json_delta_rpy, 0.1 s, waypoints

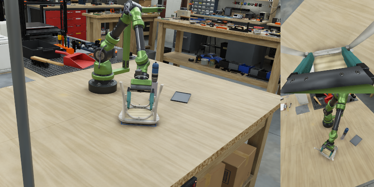R 442 -158 85, 40 -44 -80, -74 -67 0, 92. Camera 1208 -1032 596, -62 70 -36, 73 68 6

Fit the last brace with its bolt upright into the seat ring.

{"arm": {"position": {"x": 1.4, "y": -0.5, "z": -4.1}, "rotation": {"roll": 0.5, "pitch": 0.2, "yaw": -0.1}, "grip": 1.00}}
